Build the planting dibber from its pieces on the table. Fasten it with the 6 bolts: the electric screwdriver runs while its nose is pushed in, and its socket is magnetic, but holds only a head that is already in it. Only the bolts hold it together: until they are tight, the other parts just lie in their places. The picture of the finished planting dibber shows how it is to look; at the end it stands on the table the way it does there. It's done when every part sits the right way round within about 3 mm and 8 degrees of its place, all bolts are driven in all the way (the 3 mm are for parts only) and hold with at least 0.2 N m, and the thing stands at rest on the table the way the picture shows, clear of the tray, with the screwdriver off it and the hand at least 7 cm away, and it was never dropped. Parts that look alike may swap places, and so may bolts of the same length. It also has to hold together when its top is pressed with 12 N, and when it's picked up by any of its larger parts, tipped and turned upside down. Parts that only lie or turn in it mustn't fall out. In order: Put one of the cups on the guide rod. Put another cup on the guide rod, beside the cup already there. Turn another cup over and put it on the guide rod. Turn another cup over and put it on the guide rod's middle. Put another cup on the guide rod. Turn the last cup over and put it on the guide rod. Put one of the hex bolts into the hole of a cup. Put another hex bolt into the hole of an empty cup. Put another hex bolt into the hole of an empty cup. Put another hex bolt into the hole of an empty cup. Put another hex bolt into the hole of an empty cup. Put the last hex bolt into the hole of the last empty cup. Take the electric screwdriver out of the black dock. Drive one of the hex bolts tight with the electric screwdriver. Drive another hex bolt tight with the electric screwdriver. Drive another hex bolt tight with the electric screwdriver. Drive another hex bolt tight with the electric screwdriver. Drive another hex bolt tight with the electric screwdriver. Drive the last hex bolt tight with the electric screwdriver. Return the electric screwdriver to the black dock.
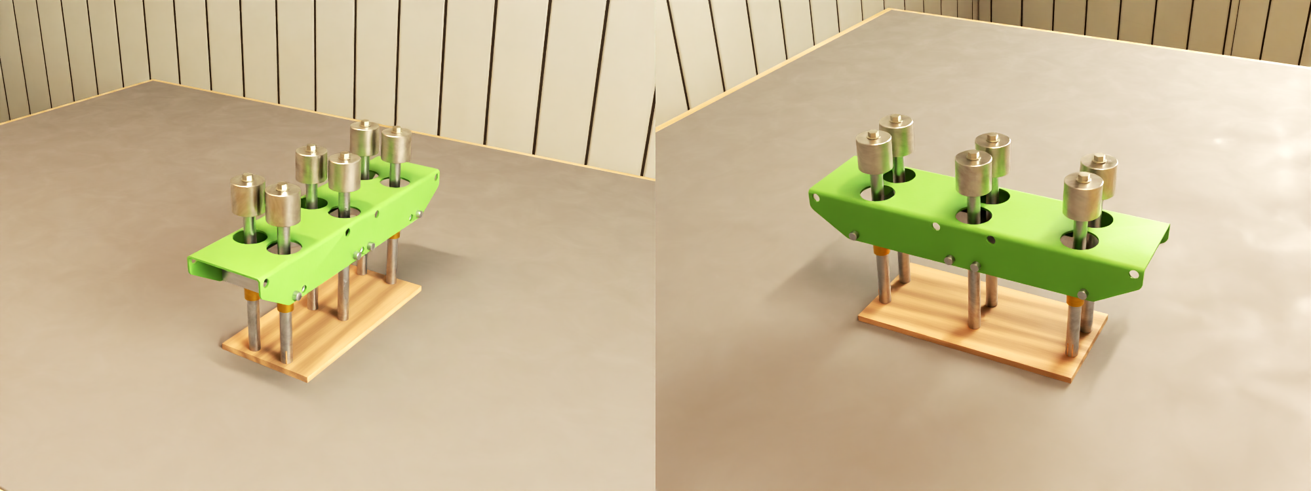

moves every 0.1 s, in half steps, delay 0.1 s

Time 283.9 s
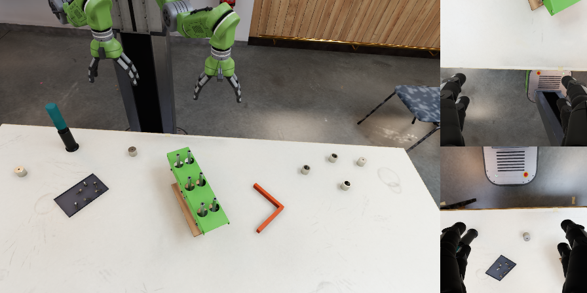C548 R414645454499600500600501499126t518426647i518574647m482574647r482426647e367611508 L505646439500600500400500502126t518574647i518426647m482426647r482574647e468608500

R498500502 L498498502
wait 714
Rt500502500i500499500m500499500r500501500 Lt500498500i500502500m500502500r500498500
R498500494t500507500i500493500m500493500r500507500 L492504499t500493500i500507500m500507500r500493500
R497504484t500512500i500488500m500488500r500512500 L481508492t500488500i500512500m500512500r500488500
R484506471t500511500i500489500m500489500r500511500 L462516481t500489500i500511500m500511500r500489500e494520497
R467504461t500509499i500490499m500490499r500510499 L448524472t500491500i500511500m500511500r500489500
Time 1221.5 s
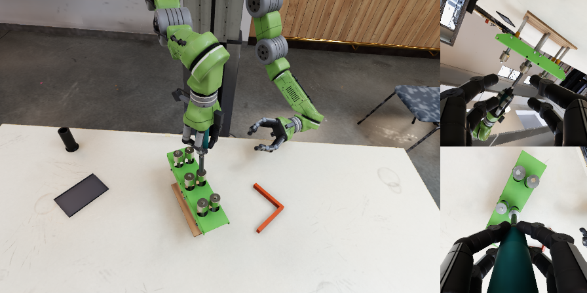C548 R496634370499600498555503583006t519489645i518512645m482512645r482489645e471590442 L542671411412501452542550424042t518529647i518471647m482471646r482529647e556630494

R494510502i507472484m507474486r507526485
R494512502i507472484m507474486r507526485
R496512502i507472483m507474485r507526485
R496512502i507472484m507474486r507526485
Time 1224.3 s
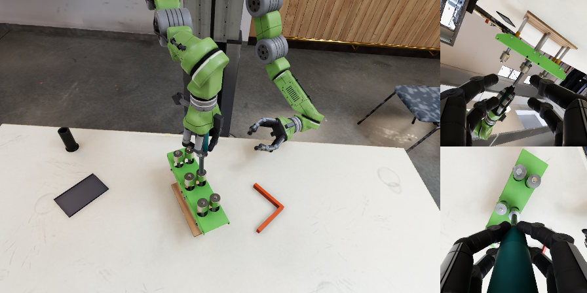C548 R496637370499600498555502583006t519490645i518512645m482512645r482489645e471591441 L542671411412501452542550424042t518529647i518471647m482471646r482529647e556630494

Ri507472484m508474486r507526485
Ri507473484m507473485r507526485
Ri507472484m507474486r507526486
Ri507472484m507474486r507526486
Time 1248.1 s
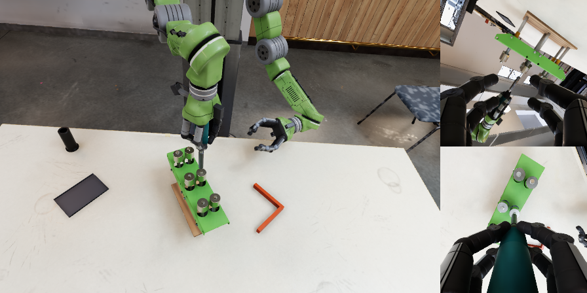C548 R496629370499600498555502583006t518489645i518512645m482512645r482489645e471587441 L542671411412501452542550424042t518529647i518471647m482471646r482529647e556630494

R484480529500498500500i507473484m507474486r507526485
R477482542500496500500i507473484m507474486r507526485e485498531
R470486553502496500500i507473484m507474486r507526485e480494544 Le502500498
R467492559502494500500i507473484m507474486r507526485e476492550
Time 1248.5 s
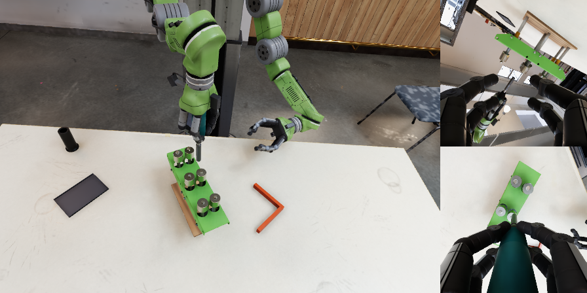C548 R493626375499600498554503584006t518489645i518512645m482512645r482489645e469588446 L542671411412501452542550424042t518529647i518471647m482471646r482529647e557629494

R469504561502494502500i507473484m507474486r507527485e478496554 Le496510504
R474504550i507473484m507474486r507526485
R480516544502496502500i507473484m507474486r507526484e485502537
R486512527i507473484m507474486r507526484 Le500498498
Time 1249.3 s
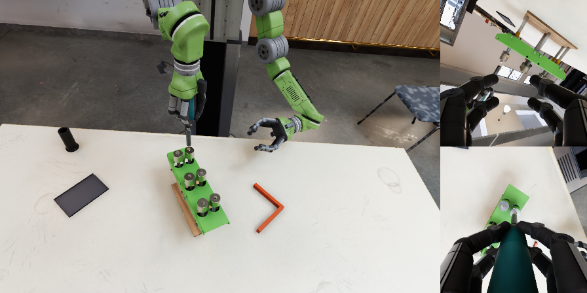C548 R485629390499600498550503587006t518489645i518512645m482512645r482489645e463588462 L542671411412501452542550424042t518529647i518471647m482471646r482529647e557630494

Ri507473484m507474486r507526485
Ri507473484m507474486r507526485
Ri507473484m507474486r507526485
Ri507473484m507474486r507526485
Ri507473484m507474486r507526485
Ri507473484m507474486r507526485
Ri507473484m507474486r507526485
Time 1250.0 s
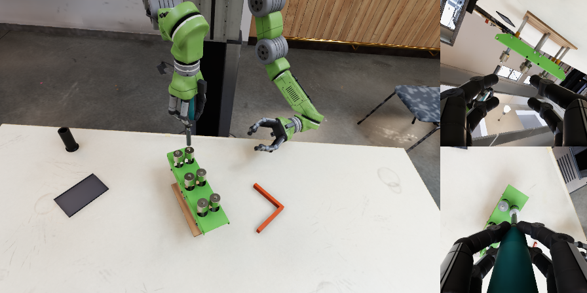C548 R485629391499600498550502587006t518489645i518512645m482512645r482489645e463589462 L542671411412501452542550424042t518529647i518471647m482471646r482529647e556630494

Ri507473484m507474486r507526485
Ri507473484m507474486r507526485
Ri507473484m507474486r507526485
Ri507473484m507474486r507526485
Ri507473484m507474486r507526485
Ri507473484m507474486r507526485
Ri507473484m507474486r507526485
Ri507473484m507474486r507526485
Ri507473484m507474486r507526485
Ri507473484m507474486r507526485
Ri507473484m507474486r507526485
Ri507473484m507474486r507526485
Ri507473484m507474486r507526485
Ri507473484m507474486r507526485
Ri507473484m507474486r507526485
Ri507473484m507474486r507526485
Ri507473484m507474486r507526485
Ri507473484m507474486r507526485
Ri507473484m507474486r507526485
Ri507473484m507474486r507526485
Ri507473484m507474486r507526485
Ri507473484m507474486r507526485
Ri507473484m507474486r507526485
Ri507473484m507474486r507526485
Ri507473484m507474486r507526485
Ri507473484m507474486r507526485
Ri507473484m507474486r507526485
Ri507473484m507474486r507526485
Ri507473485m507474486r507526485
Ri507473485m507474486r507526485
Ri507473484m507474486r507526485
Ri507473484m507474486r507526485
Ri507473484m507474486r507526485
Ri507473485m507474486r507526485
Ri507473485m507474486r507526485
Ri507473484m507474486r507526485
Ri507473484m507474486r507526485
Ri507473484m507474486r507526485
Ri507473485m507474486r507526485
Ri507473485m507474486r507526485
Ri507473484m507474486r507526485
Ri507473484m507474486r507526485
Ri507473484m507474486r507526485
Ri507473485m507474486r507526485
Ri507473485m507474486r507526485
Ri507473484m507474486r507526485
Ri507473484m507474486r507526485
Ri507473484m507474486r507526485
Ri507473485m507474486r507526485
Ri507473485m507474486r507526485
Ri507473484m507474486r507526485
Ri507473484m507474486r507526485
Ri507473484m507474486r507526485
Ri507473485m507474486r507526485
Ri507473485m507474486r507526485
Ri507473484m507474486r507526485
Ri507473484m507474486r507526485
Ri507473484m507474486r507526485
Ri507473485m507474486r507526485
Ri507473485m507474486r507526485
Ri507473485m507474486r507526485
Ri507473484m507474486r507526485
Ri507473484m507474486r507526485
Ri507473485m507474486r507526485
Ri507473485m507474486r507526485
Ri507473485m507474486r507526485
Ri507473484m507474486r507526485
Ri507473484m507474486r507526485
Ri507473485m507474486r507526485
Ri507473485m507474486r507526485
Ri507473485m507474486r507526485
Ri507473484m507474486r507526485
Ri507473484m507474486r507526485
Ri507473485m507474486r507526485
Ri507473485m507474486r507526485
Ri507473485m507474486r507526485
Ri507473484m507474486r507526485
Ri507473484m507474486r507526485
Ri507473485m507474486r507526485
Ri507473485m507474486r507526485
Ri507473485m507474486r507526485
Ri507473484m507474486r507526485
Ri507473484m507474486r507526485
Ri507473485m507474486r507526485
Ri507473485m507474486r507526485
Ri507473485m507474486r507526485
Ri507473484m507474486r507526485
Ri507473484m507474486r507526485
Ri507473485m507474486r507526485
Ri506473485m507474486r506526485
Ri506473485m507474486r506526485
Ri506473484m507474486r506526485
R498498502500498500500i506473484m507474486r506526485
R498502502500496500500i506473485m507474486r506526485
R498504502500494500500i506473485m507474486r506526485
R500502502500494500500i506473485m507474486r506526485
R500500502i506473484m507474486r506526485
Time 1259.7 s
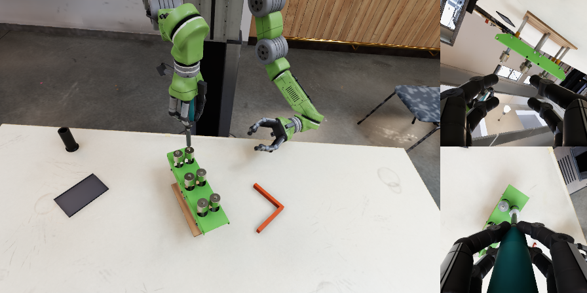C548 R485630390498600499547502588006t518489645i518512645m482512645r482489645e463589462 L542671411412501452542550424042t518529647i518471647m482471646r482529647e556630494

Ri506473484m507474486r506526485
Ri506473485m507474486r506526485
Ri506473485m507474486r506526485
Ri506473485m507474486r506526485
Ri506473484m507474486r506526485
Ri506473484m507474486r506526485
Ri506473485m507474486r506526485
Ri506473485m507474486r506526485
Ri506473485m507474486r506526485
Ri506473484m507474486r506526485
Ri506473484m507474486r506526485
Ri506473485m507474486r506526485
Ri506473485m507474486r506526485
Ri506473485m507474486r506526485
Ri506473484m507474486r506526485
Rt498519490i506473484m507474486r506526485
Ri506473485m507474486r506526485
Ri506473485m507474486r506526485
Ri506473485m507474486r506526485
Ri506473484m507474486r506526485
Ri506473484m507474486r506526485
Ri507473484m507474486r507526485
Ri507473485m507474486r507526485
Ri507473485m507474486r507526485
Ri507473484m507474486r507526485
Ri507473484m507474486r507526485
Ri507473484m507474486r507526485
Ri507473485m507474486r507526485
Ri507473485m507474486r507526485
Ri507473484m507474486r507526485
Ri507473484m507474486r507526485
Ri507473484m507474486r507526485
Rt497519490i507473485m507474486r507526485
Ri507473485m507474486r507526485
Ri507473484m507474486r507526485
Ri507473484m507474486r507526485
Ri507473484m507474486r507526485
Ri507473485m507474486r507526485
Ri507473485m507474486r507526485
Ri507473484m507474486r507526485
Ri507473484m507474486r507526485
Ri507473484m507474486r507526485
Ri507473485m507474486r507526485
Ri507473485m507474486r507526485
Ri507473484m507474486r507526485
Ri507473484m507474486r507526485
Ri507473484m507474486r507526485
Ri507473485m507474486r507526485
Ri507473485m507474486r507526485
Ri507473484m507474486r507526485
Ri507473484m507474486r507526485
R498498504i507473484m507474486r507526485
R498502504i507473485m507474486r507526485
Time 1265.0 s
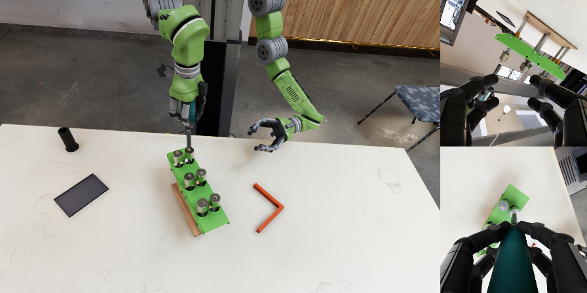C548 R485631390498600499546502589006t519489645i518512645m482512645r482489645e463589462 L542671411412501452542550424042t518529647i518471647m482471646r482529647e556630494

R498506504i507473485m507474486r507526485
R498506504i507473484m507474486r507526485
R498504504i507473484m507474486r507526485
R500502502i507473484m507474486r507526485
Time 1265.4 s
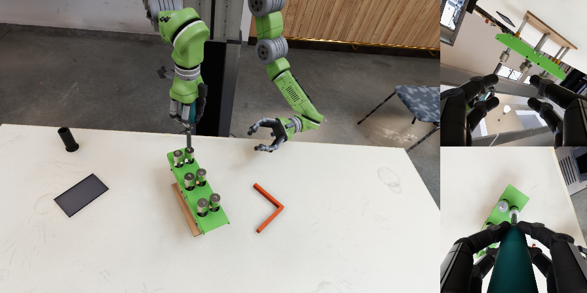C548 R485632391498600499546502589006t519489645i518512645m482512645r482489645e463590462 L542671411412501452542550424042t518529647i518471647m482471646r482529647e556630494

R498502502i507473485m507474486r507526485
Ri507473485m507474486r507526485
R496498504i507473484m507474486r507526485
R494500504i507473484m507474486r507526485
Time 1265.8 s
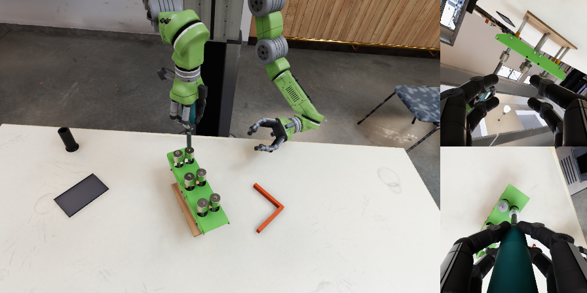C548 R485633391498600499546502589006t519489645i518512645m482512645r482489645e463591462 L542671411412501452542550424042t518529647i518471647m482471646r482529647e556630494

R494500504i507473484m507474486r507526485
Ri507473485m507474486r507526485
Ri507473485m507474486r507526485
R496498502i507473484m507474486r507526485
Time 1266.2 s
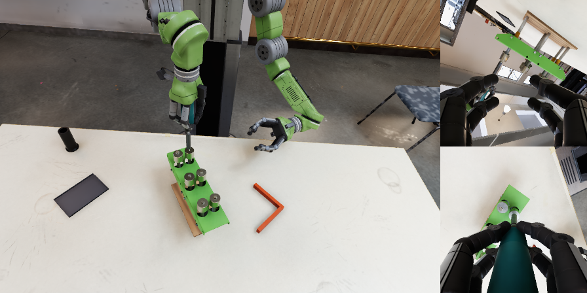C548 R485633391499600499546502589006t519489645i518512645m482512645r482489645e463591462 L542671411412501452542550424042t518529647i518471647m482471646r482529647e556630494

R498500502i507473484m507474486r507526485
Ri507473484m507474486r507526485
Ri507473484m507474486r507526485
R500498502i507473485m507474486r507526485
R502498502i507473485m507474486r507526485
R502498502i507473484m507474486r507526485
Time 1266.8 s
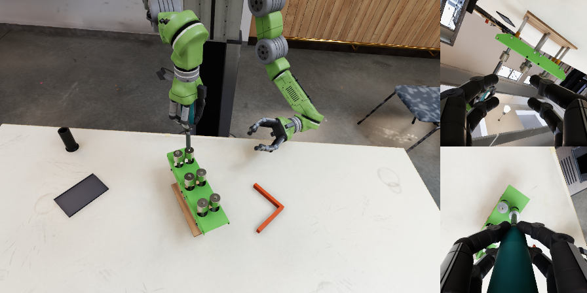C548 R485633391498600499546502589006t519489645i518512645m482512645r482489645e463591462 L542671411412501452542550424042t518529647i518471647m482471646r482529647e556630494

Ri507473484m507474486r507526485
Ri507473484m507474486r507526485
Ri507473484m507474486r507526485
Ri507473485m507474486r507526485
Ri507473485m507474486r507526485
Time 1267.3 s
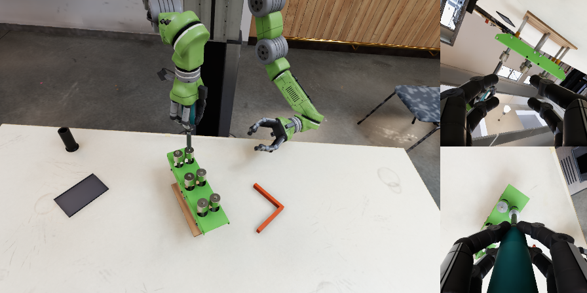C548 R485634391498600499546502589006t519489645i518512645m482512645r482489645e463591462 L542671411412501452542550424042t518529647i518471647m482471646r482529647e556630494

Ri507473484m507474486r507526485
Ri507473484m507474486r507526485
Ri507473484m507474486r507526485
Ri507473484m507474486r507526485
Ri507473485m507474486r507526485
Ri507473485m507474486r507526485
Ri507473484m507474486r507526485
Ri507473484m507474486r507526485
Ri507473484m507474486r507526485
Ri507473484m507474486r507526485
Ri507473485m507474486r507526485
Ri507473485m507474486r507526485
Ri507473484m507474486r507526485
Ri507473484m507474486r507526485
Ri507473484m507474486r507526485
Ri507473484m507474486r507526485
Ri507473485m507474486r507526485
Ri507473485m507474486r507526485
Ri507473484m507474486r507526485
Ri507473484m507474486r507526485
Ri507473484m507474486r507526485
Ri507473484m507474486r507526485
Ri507473484m507474486r507526485
Ri507473485m507474486r507526485
Ri507473485m507474486r507526485
Ri507473484m507474486r507526485
Ri507473484m507474486r507526485
Ri507473484m507474486r507526485
Ri507473484m507474486r507526485
Ri507473484m507474486r507526485
Ri507473485m507474486r507526485
Ri507473485m507474486r507526485
Ri507473484m507474486r507526485
Ri507473484m507474486r507526485
Ri507473484m507474486r507526485
Ri507473485m507474486r507526485
Ri507473485m507474486r507526485
Ri507473484m507474486r507526485
Ri507473484m507474486r507526485
Ri507473484m507474486r507526485
Ri507473485m507474486r507526485
Ri507473485m507474486r507526485
Ri507473484m507474486r507526485
Ri507473484m507474486r507526485
Ri507473484m507474486r507526485
Ri507473484m507474486r507526485
Ri507473485m507474486r507526485
Ri507473485m507474486r507526485
Ri507473484m507474486r507526485
Ri507473484m508474486r507526485
Ri507473484m508474486r507526485
Ri507473485m508474486r507526485
Ri507473485m508474486r507526485
R498496500i507473484m508474486r507526485
R500498500i507473484m508474486r507526485
Ri507473484m508474486r507526485
Ri507473484m508474486r507526485
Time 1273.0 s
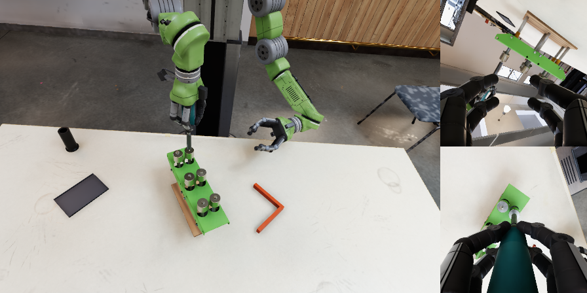C548 R486634391498600499546502589006t519489645i518512645m482512645r482489645e463591462 L542671411412501452542550424042t518529647i518471647m482471646r482529647e556630494

R498496504i507473484m508474486r507526485
Ri507473485m508474486r507526485
R496498504i507473485m508474486r507526485
R496498502i507473484m508474486r507526485
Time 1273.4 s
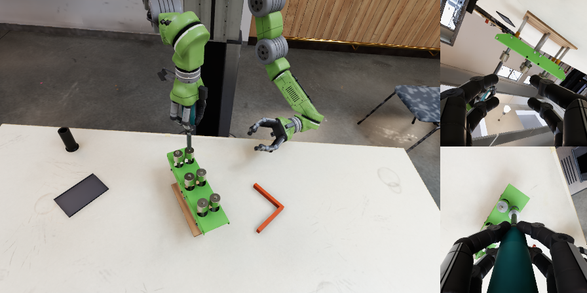C548 R486634391498600499546502589006t519489645i518512645m482512645r482489645e463591462 L542671411412501452542550424042t518529647i518471647m482471646r482529647e556630494

R498498500i507473484m508474486r507526485
Ri507473484m508474486r507526485
R500498502i507473484m508474486r507526485
Ri507473484m508474486r507526485
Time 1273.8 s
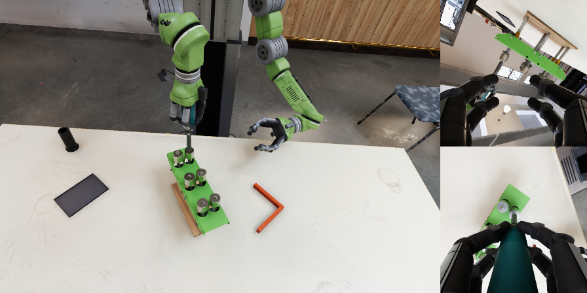C548 R485634390498600499546502589006t519489645i518512645m482512645r482489645e463591462 L542671411412501452542550424042t518529647i518471647m482471646r482529647e556630494

R500498504i507473484m508474486r507526485
R498500504i507473484m508474486r507526485
Ri507473485m508474486r507526485
Ri507473485m508474486r507526485
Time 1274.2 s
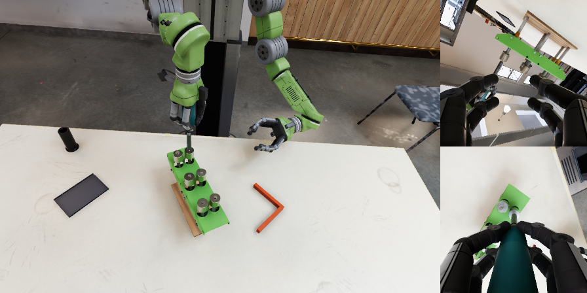C548 R486634391498600499546502589006t519489645i518512645m482512645r482489645e463592462 L542671411412501452542550424042t518529647i518471647m482471646r482529647e556630494

Ri507473484m508474486r507526485
Ri507473484m508474486r507526485
Ri507473484m508474486r507526485
Ri507473485m508474486r507526485
Ri507473485m508474486r507526485
Ri507473485m508474486r507526485
Ri507473484m508474486r507526485
Ri507473484m508474486r507526485
Ri507473485m508474486r507526485
Ri507473485m508474486r507526485
Ri507473485m508474486r507526485
Ri507473484m508474486r507526485
Ri507473484m508474486r507526485
Ri507473485m508474486r507526485
Ri507473485m508474486r507526485
Ri507473485m508474486r507526485
Ri507473484m508474486r507526485
Ri507473484m508474486r507526485
Ri507473485m508474486r507526485
Ri507473485m508474486r507526485
Ri507473485m508474486r507526485
Ri508473484m508474486r507526485
Ri508473484m508474486r508526485
Ri508473485m508474486r508526485
Ri508473485m508474486r508526485
Ri508473485m508474486r508526485
Ri508473484m508474486r508526485
Ri508473484m508474486r508526485
Ri508473485m508474486r508526485
Ri508473485m508474486r508526485
Ri508473485m508474486r508526485
Ri508473484m508474486r508526485
Ri508473484m508474486r508526485
Ri508473485m508474486r508526485
Ri508473485m508474486r508526485
Ri508473485m508474486r508526485
Ri508473484m508474486r508526485
Ri508473484m508474486r508526485
Ri508473485m508474486r508526485
Ri508473485m508474486r508526485
Ri508473485m508474486r508526485
Ri508473484m508474486r508526485
Ri508473484m508474486r508526485
Ri508473485m508474486r508526485
Ri508473485m508474486r508526485
Ri508473485m508474486r508526485
R498502502i508473484m508474486r508526485
R498506502i508473484m508474486r508526485
R498510502i508473485m508474486r508526485
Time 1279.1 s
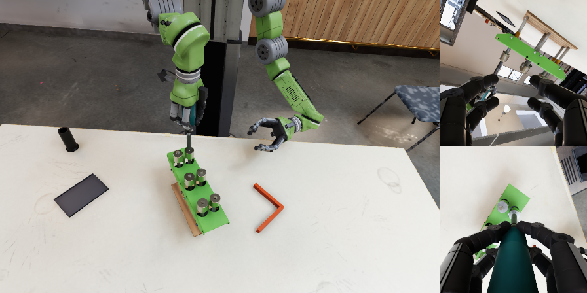C548 R486634391498600499546502589006t519489645i518512645m482512645r482489645e463592462 L542671411412501452542550424042t518529647i518471647m482471646r482529647e556630494

R498512502i508473485m508474486r508526485
R498512502i508473485m508474486r508526485
R498514502i508473484m508474486r508526485
R498516502i508473484m508474486r508526485
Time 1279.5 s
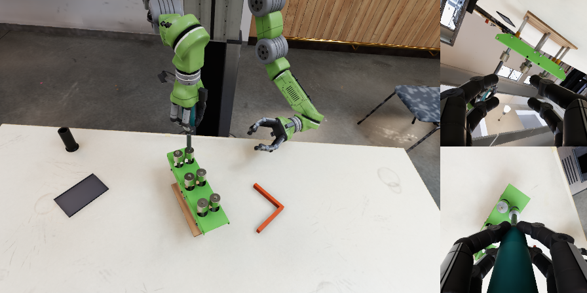C548 R486635391498600498546502589006t519490645i518512645m482512645r482489645e463592462 L542671411412501452542550424042t518529647i518471647m482471646r482529647e556630494

Ri508473484m508474486r508526485
Ri508473485m508474486r508526485
R496514504i508473485m508474486r508526485
Ri508473485m508474486r508526485
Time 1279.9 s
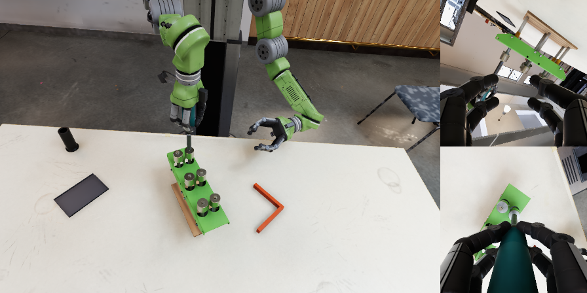C548 R486636391498600498546502589006t519490645i518512645m482512645r482489645e463593462 L542671411412501452542550424042t518529647i518471647m482471646r482529647e557630494

R498514504i508473485m508474486r508526485
Ri508473485m508474486r508526485
Ri508473485m508474486r508526485
Ri508473485m508474486r508526485
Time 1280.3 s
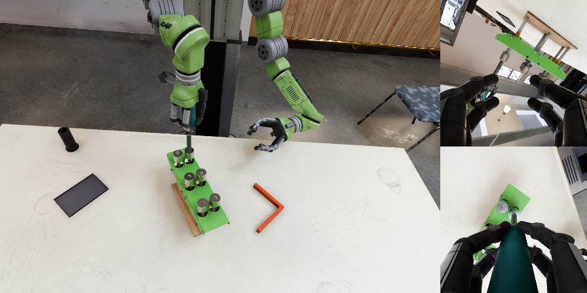C548 R486636391498600498546502589006t519490645i518512645m482512645r482489645e463593462 L542671411412501452542550424042t518529647i518471647m482471646r482529647e556630494

Ri508473485m508474486r508526485
R496514502i508473485m508474486r508526485
Ri508473485m508474486r508526485
Ri508473485m508474486r508526485
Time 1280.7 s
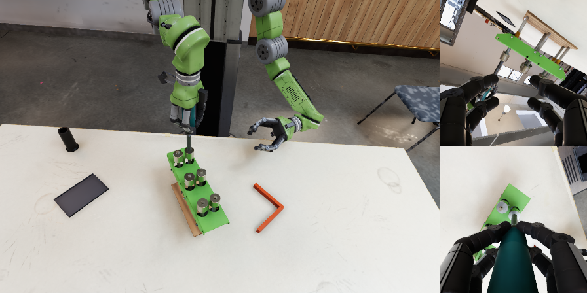C548 R485636391498600498546502589006t519490645i518512645m482512645r482489645e463593462 L542671411412501452542550424042t518529647i518471647m482471646r482529647e556630494

R498514502i508473485m508474486r508526485
R498514502i508473485m508474486r508526485
R498516502i508473485m508474486r508526485
Ri508473485m508474486r508526485
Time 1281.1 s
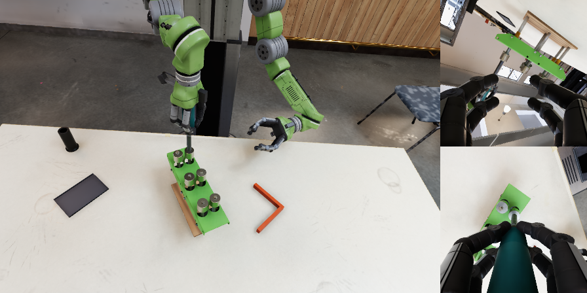C548 R485636391498600498546502589006t519490645i518512645m482512645r482489645e463593462 L542671411412501452542550424042t518529647i518471647m482471646r482529647e556630494

R496516504i508473485m508474486r508526485
Ri508473485m508474486r508526485
Ri508473485m508474486r508526485
Ri508473485m508474486r508526485
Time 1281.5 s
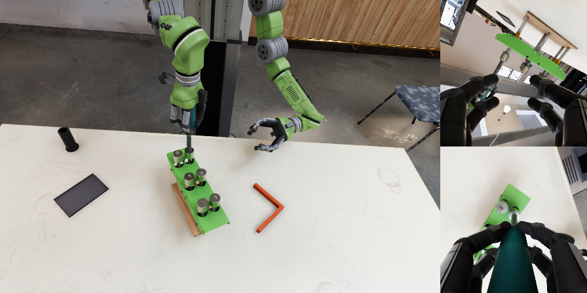C548 R485637391498600498546502589006t519490645i518512645m482512645r482489645e463593462 L542671411412501452542550424042t518529647i518471647m482471646r482529647e557630494

Ri508473485m508474486r508526485
Ri508473485m508474486r508526485
R498514502i508473485m508474486r508526485
Ri508473485m508474486r508526485
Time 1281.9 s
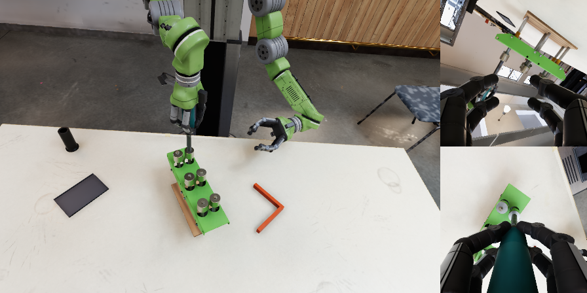C548 R485637391498600498546502589006t519490645i518512645m482512645r482489645e463594462 L542671411412501452542550424042t518529647i518471647m482471646r482529647e557630494

R498516504i508473485m508474486r508526485
R498516504500500500500i508473485m508474486r508526485
Ri508473485m508474486r508526485
Ri508473485m508474486r508526485
